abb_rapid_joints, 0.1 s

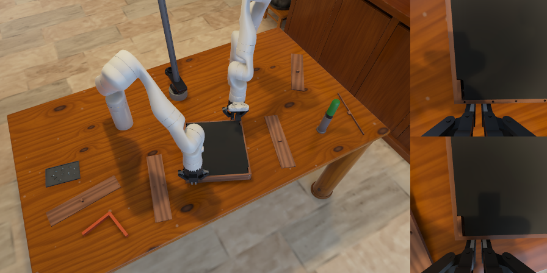R joints 6 45 -21 93 21 45 119, 537 -164 817, 1 0 -100, 42 91 0, 8. L joints 25 29 -10 131 13 22 -22, 317 166 815, -1 1 -100, -41 -91 0, 9. Camera 1078 -391 1966, -51 27 -82, 45 89 1
T_ROB_R: MoveAbsJ [6.2,45.4,-21.2,92.9,21.3,45.4,118.8], vmax, fine, tool0;
T_ROB_R: g_MoveTo 8.1;
T_ROB_L: MoveAbsJ [24.6,28.6,-10.2,130.8,13.1,22.2,-21.6], vmax, fine, tool0;
T_ROB_L: g_MoveTo 8.9;

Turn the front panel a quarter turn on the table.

T_ROB_R: MoveAbsJ [7.5,41.7,-17.8,100.5,18.2,40.8,111.3], vmax, fine, tool0;
T_ROB_R: g_MoveTo 9.1;
T_ROB_L: MoveAbsJ [17.8,29.8,-13.2,128.1,16.9,23.8,-11.0], vmax, fine, tool0;
T_ROB_L: g_MoveTo 9.4;
